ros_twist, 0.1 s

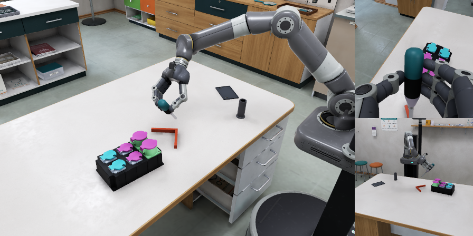R 596 456 259, -22 72 -66, 95 30 0, 30, tips 0 -29 175, 30 24 177, 0 24 178, -30 24 178. Base. Camera -129 1197 915, 55 -61 -57, -74 -67 1

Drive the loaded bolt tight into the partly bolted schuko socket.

twist: {linear: {x: 0.002, y: 0.196, z: 0.083}, angular: {x: 0.66, y: 0.15, z: -0.50}}
gripper: {position: 0.015}
thumb: {thumb_x: 0.000, thumb_y: 0.000, thumb_z: 0.000}
index: {index_x: 0.000, index_y: 0.000, index_z: 0.000}
middle: {middle_x: 0.000, middle_y: 0.000, middle_z: 0.000}
ring: {ring_x: 0.000, ring_y: 0.000, ring_z: 0.000}
cmd_vel: {linear: {x: 0.000, y: 0.000}, angular: {z: 0.00}}
